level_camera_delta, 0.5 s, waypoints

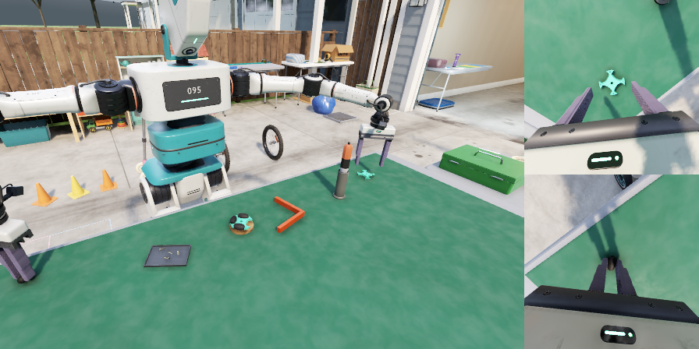R -589 559 476, 0 100 4, 99 0 -17, 20. L 477 514 1059, -1 100 1, -99 -1 12, 92. Base. Camera 583, 1 48 88, 100 -2 0

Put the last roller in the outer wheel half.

R507474503500500500494 L500500500
